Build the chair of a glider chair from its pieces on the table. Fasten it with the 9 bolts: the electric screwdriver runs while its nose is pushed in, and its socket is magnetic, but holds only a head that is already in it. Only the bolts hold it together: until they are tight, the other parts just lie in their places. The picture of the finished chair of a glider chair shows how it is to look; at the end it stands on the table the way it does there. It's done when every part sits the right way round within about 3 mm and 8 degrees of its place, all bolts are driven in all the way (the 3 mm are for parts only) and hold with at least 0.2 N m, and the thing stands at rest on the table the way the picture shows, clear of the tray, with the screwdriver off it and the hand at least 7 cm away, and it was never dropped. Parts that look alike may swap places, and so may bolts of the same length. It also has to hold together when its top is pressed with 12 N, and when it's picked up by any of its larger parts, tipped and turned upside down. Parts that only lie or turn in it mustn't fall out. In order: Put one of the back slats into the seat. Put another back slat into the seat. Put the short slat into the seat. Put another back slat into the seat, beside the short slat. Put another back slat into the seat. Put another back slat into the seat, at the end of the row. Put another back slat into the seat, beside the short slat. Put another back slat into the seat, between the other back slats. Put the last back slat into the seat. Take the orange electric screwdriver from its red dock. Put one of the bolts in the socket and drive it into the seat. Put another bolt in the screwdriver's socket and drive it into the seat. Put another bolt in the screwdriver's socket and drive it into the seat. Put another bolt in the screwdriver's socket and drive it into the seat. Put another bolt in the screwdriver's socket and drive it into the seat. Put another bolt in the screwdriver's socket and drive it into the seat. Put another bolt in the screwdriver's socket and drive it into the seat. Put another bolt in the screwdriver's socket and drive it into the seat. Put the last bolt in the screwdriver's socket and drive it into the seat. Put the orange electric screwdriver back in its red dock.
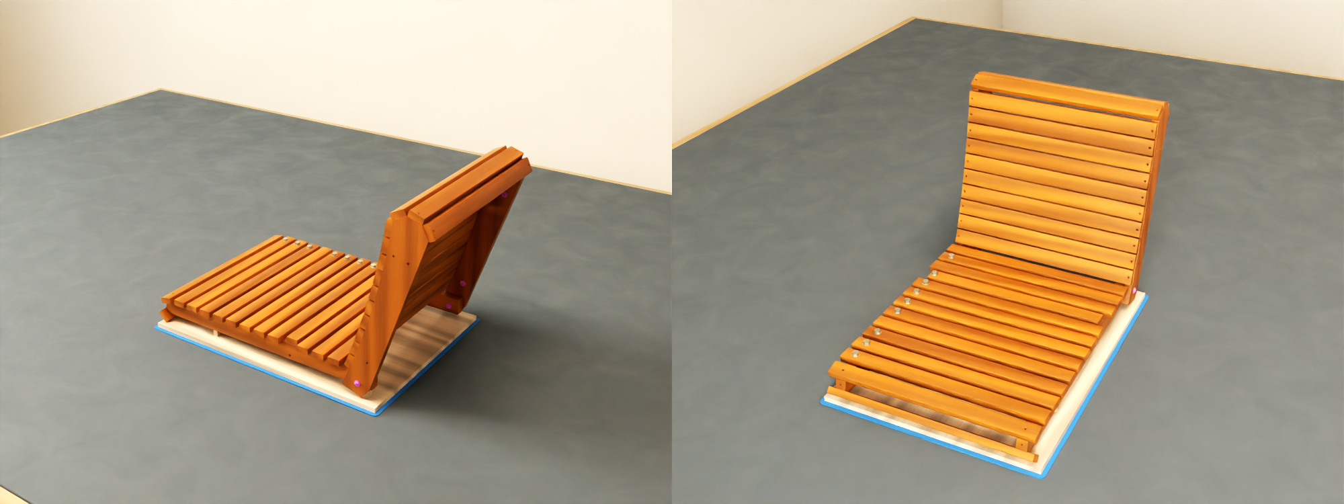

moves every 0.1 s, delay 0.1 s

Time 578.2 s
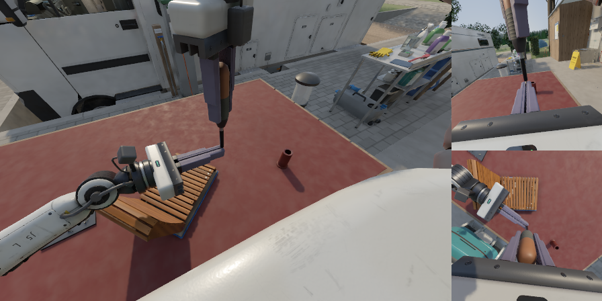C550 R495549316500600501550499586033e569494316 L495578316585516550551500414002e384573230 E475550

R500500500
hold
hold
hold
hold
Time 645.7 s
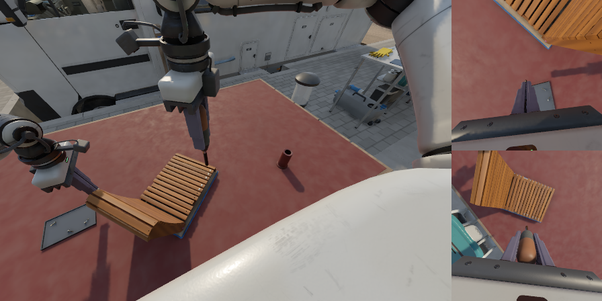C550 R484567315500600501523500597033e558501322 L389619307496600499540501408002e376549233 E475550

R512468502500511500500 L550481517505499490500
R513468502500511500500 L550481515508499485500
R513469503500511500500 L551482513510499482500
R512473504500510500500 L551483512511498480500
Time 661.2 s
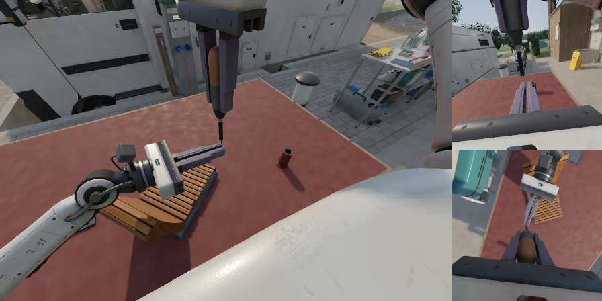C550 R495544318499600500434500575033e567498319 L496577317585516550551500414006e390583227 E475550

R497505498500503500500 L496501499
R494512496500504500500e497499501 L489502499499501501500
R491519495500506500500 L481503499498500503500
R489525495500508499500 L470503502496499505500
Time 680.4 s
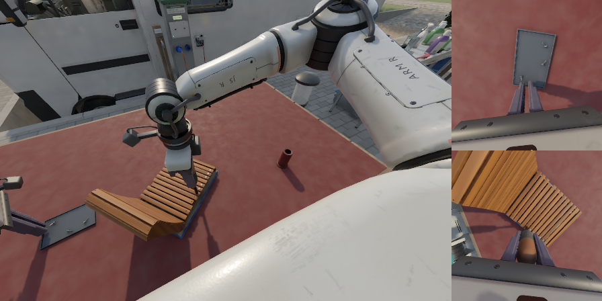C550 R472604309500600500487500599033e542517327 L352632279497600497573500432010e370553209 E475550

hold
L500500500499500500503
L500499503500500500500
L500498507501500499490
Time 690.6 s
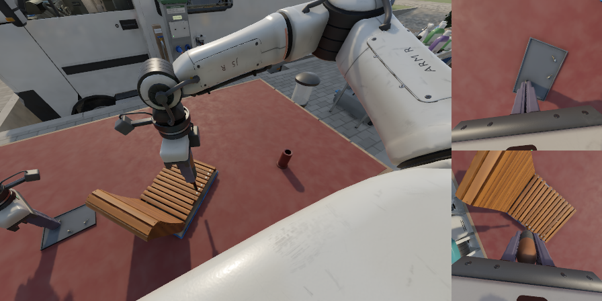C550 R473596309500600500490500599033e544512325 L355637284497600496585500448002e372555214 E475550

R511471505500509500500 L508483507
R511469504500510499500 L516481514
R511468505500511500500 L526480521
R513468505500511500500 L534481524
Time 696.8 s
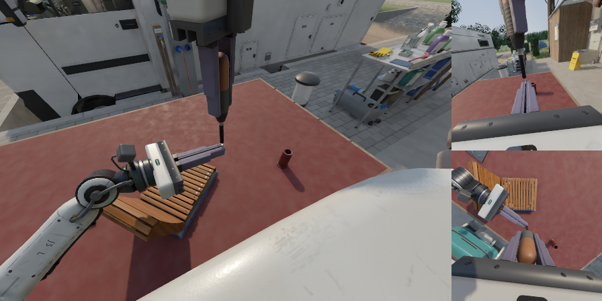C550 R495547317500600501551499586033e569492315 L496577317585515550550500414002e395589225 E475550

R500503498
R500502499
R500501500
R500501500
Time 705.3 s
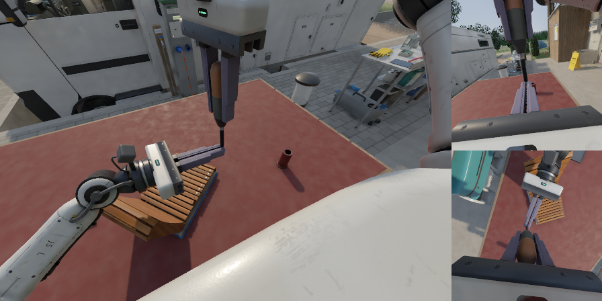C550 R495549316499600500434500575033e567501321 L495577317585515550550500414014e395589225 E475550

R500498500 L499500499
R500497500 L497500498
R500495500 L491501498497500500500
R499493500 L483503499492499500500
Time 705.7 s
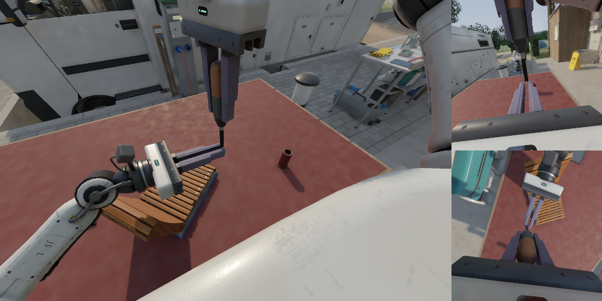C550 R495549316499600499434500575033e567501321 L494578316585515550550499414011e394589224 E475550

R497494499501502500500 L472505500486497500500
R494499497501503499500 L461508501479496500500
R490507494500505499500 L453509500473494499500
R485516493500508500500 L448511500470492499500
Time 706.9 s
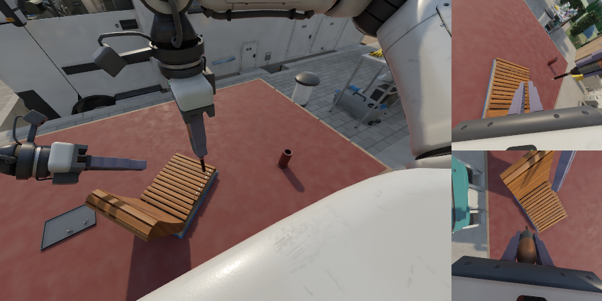C550 R481570309500600501460499592033e554504323 L437590311566566537574434486011e374562214 E475550

R487531494500510500500 L447517485475479505500
R487531494500510501500 L449518484476478505500
R487531494500510501500 L450519483477477506500
R489529495500509500500 L451520482479476507500
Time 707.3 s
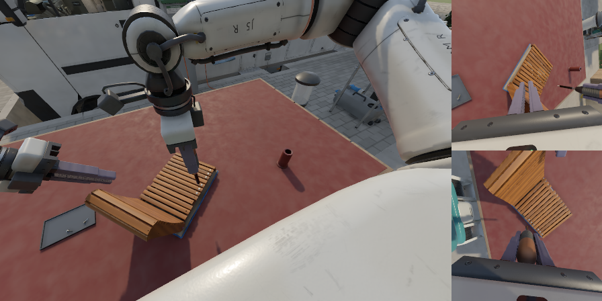C550 R475585306500600501476499597033e545510325 L411598303549583526573444540011e371555211 E475550

R492524496500507500500 L451522480480475508500
R496519498500505500500 L453525478481474508500
R498512499500503501500 L457528477483473509500
R500506499 L461531475484473510500
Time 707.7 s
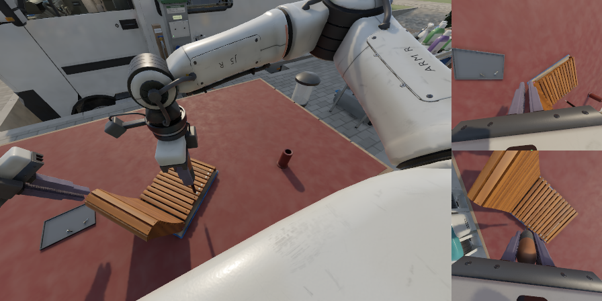C550 R472595305500600501485499599033e542513325 L392607296533593517558466574011e370553209 E475550

L467536473485473511500e499498492
R500499500 L473540474487473511500
L482537479490477510500
L491532484493483508500
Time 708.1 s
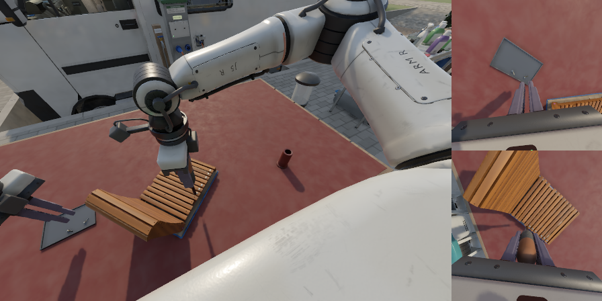C550 R472597305500600501487499599033e542514326 L377625283512599503521494598011e370554205 E475550

L497522490496490505500
L500512494498495503500
L501504498
hold
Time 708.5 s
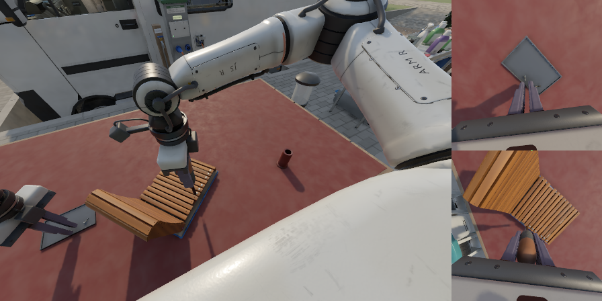C550 R472597305500600500486499599033e542514326 L375633279506600499508500600011e370555205 E475550

L500500500
hold
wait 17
R499500500
R497504499
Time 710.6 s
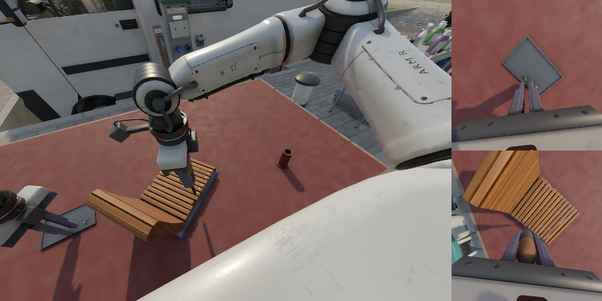C550 R472597305500600501486499599033e542514326 L375633279505600499508500600011e370555205 E475550

R495506499
R497506499
R499504499
R500503499
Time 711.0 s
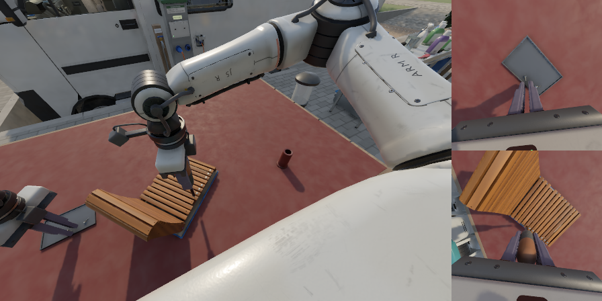C550 R470600304500600500486500599033e540515326 L375633279505600499508500600011e371555205 E475550

R500502500
R500502500
R500502500
hold
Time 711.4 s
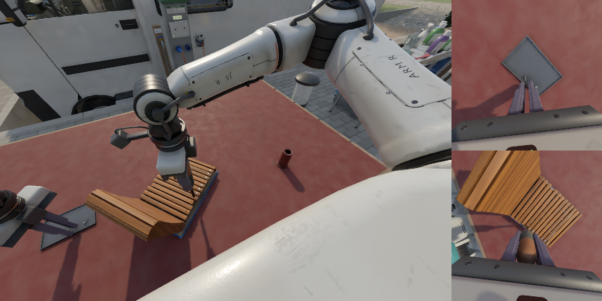C550 R470601304500600501486499599033e540516326 L375633279505600499508500600011e370555205 E475550

hold
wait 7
R501501500
R501503499
R500504499
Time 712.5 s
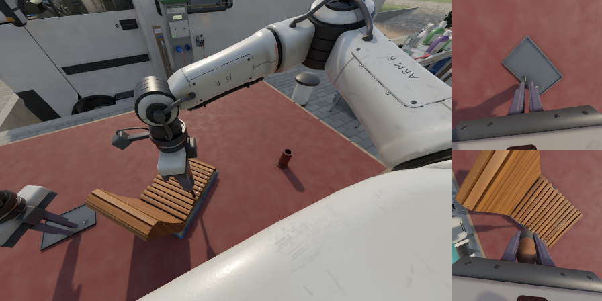C550 R470602304500600501486499599033e540516326 L375633279505600499508500600011e370555205 E475550

R500503500
R501506500e499500500
R501507501
R501505500
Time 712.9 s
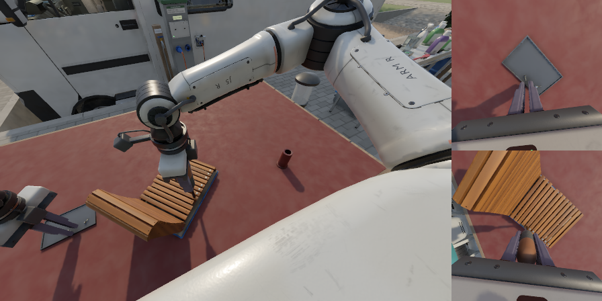C550 R470603305499600501486499599033e539517326 L375633279505600499508500600011e370555205 E475550

hold
hold
hold
R501505500
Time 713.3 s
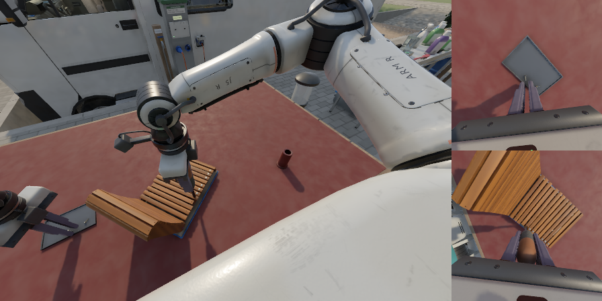C550 R470603305500600501487499599033e539517326 L375633279505600499508500600011e370555205 E475550

hold
hold
R501505499
R500505498
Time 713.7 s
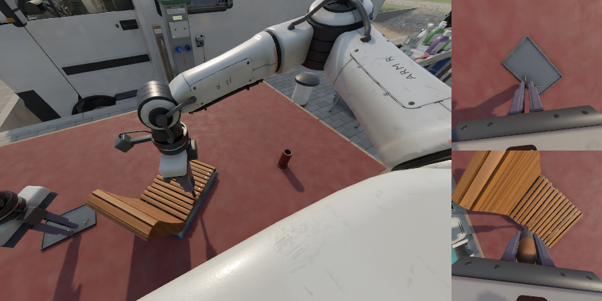C550 R470603305500600501487499599033e539517326 L375633279505600499508500600011e370555205 E475550

hold
hold
R500505499
hold
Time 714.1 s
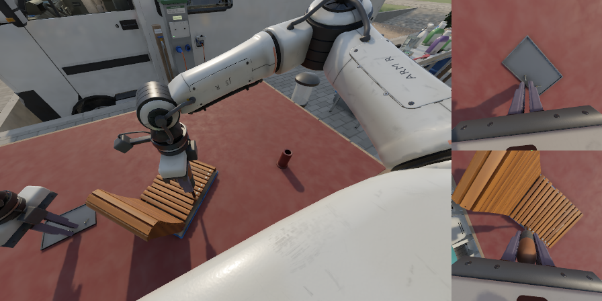C550 R470603305500600501487499599033e539517326 L375633279505600499508500600011e370555205 E475550

hold
R501506500499500500500
hold
hold
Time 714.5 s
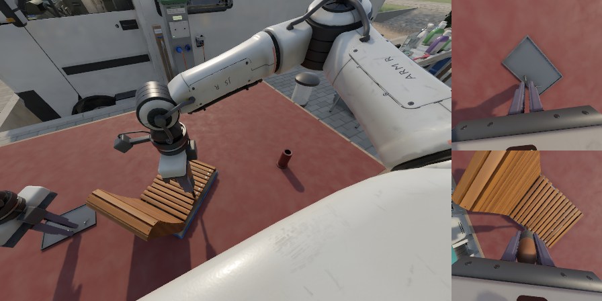C550 R470603305500600501487499599033e539517326 L375633279505600499508500600011e370555205 E475550

hold
hold
hold
hold
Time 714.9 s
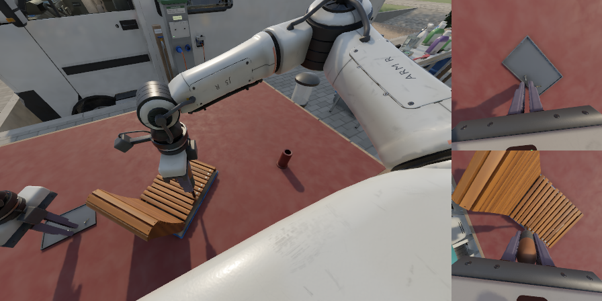C550 R470603305500600501487499599033e539517326 L375633279505600499508500600011e370555205 E475550

hold
hold
hold
hold
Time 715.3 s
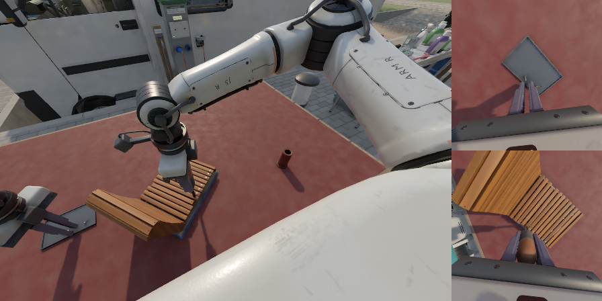C550 R470603305500600501487499599033e539517326 L375633279505600499508500600011e370555205 E475550

hold
hold
R500504499
R500498499
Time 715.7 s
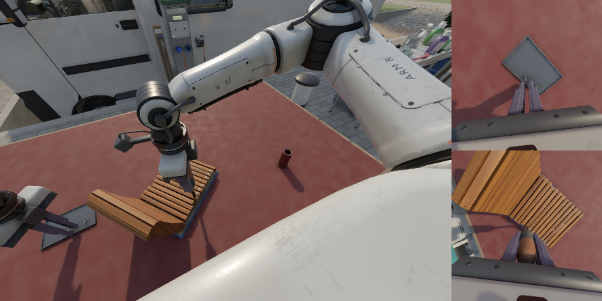C550 R470603305500600501487499599033e539517326 L375633279505600499508500600011e370555205 E475550

R500493498
R500495499
R500498500
R500501500
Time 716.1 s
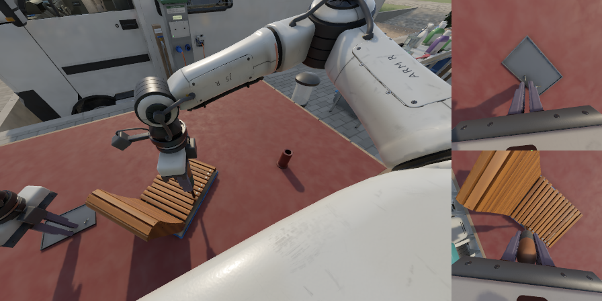C550 R470602304500600500487500599033e540516326 L375633279505600499508500600011e371555205 E475550

R500503500
R501504500
R501504500
R501506500
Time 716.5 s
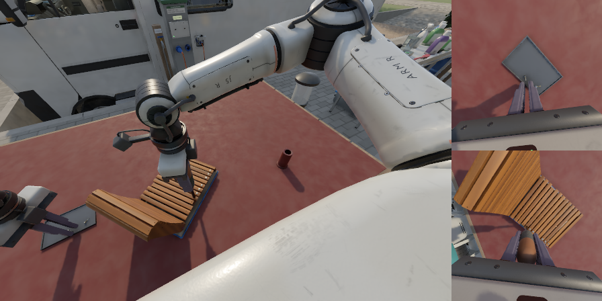C550 R470603304499600501487499599033e539517326 L375633279505600499508500600011e370555205 E475550

R501506500
hold
hold
R502504501
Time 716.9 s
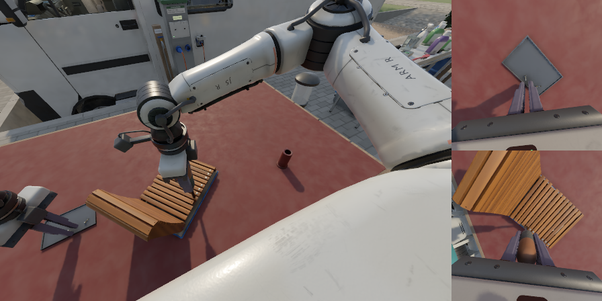C550 R470603304499600501487499599033e539517326 L375633279505600499508500600011e370555205 E475550

hold
hold
hold
R501505500
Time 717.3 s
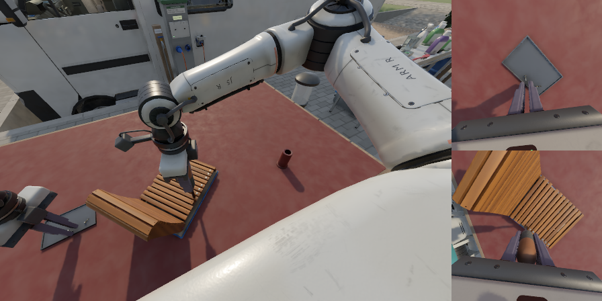C550 R470603305499600500487500599033e540517326 L375633279505600499508500600011e370555205 E475550

hold
R501505499
R501504499
hold
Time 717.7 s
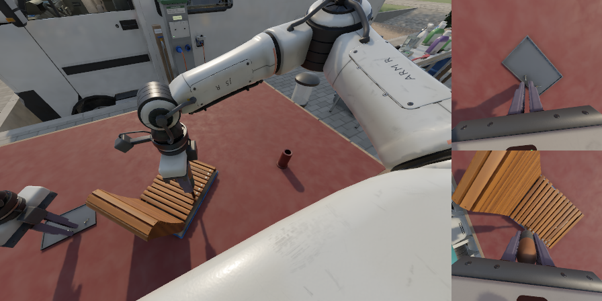C550 R470604304499600501487499599033e539517326 L375633279505600499508500600011e370555205 E475550

hold
R501505500
hold
R501505501
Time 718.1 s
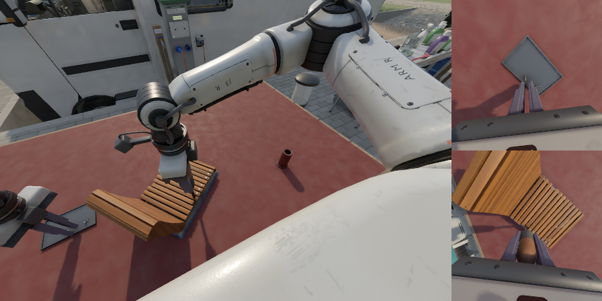C550 R470604304499600501487499599033e539517326 L375633279505600499508500600011e370555205 E475550

hold
hold
R501504500
hold
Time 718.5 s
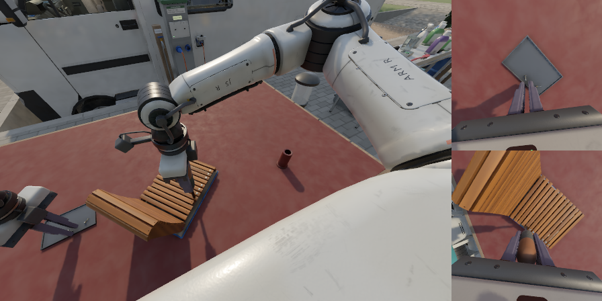C550 R470604305499600500487500599033e539518326 L375633279505600499508500600011e370555205 E475550

hold
hold
hold
hold
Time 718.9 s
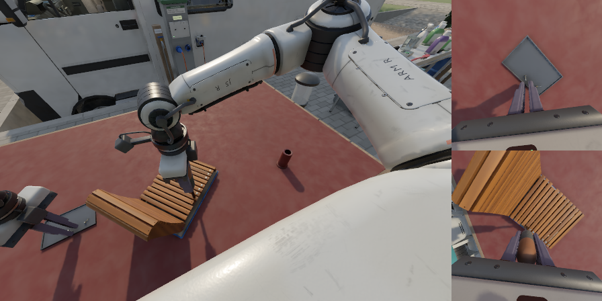C550 R470604304499600500487500599033e539518326 L375633279505600499508500600011e370555205 E475550

hold
hold
hold
hold
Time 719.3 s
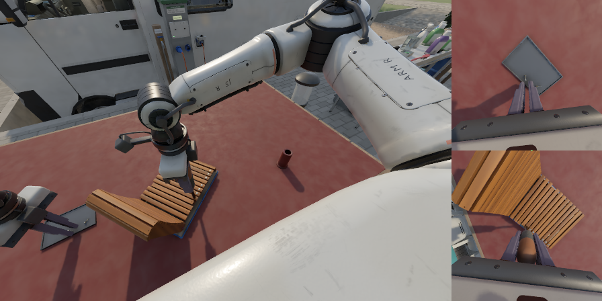C550 R470604304499600500487500599033e539518326 L375633279505600499508500600011e370555205 E475550

hold
hold
R501504500
R501505499
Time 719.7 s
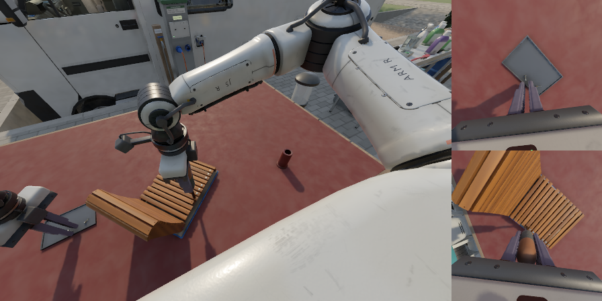C550 R470604304499600500487500599033e539518326 L375633279505600499508500600011e370555205 E475550

R501506499
hold
R501505500
R501506500
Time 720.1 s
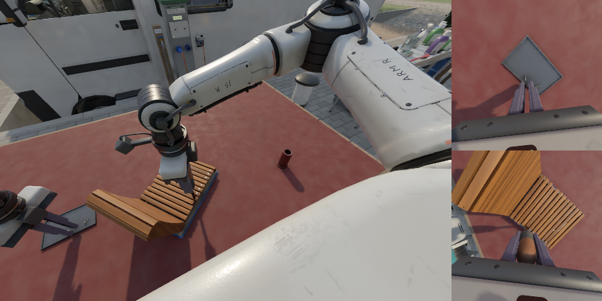C550 R470605304499600501487499599033e539518326 L375633279505600499508500600011e370555205 E475550

hold
hold
hold
hold
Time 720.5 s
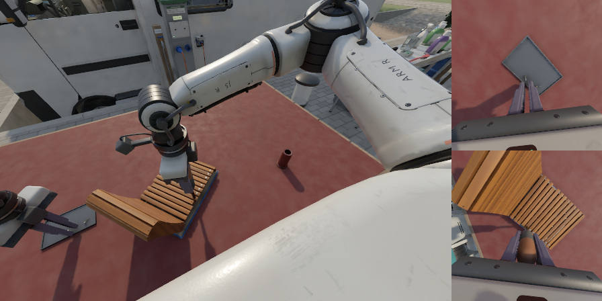C550 R470605304500600501486499599033e539518326 L375633279505600499508500600011e370555205 E475550

hold
hold
hold
hold
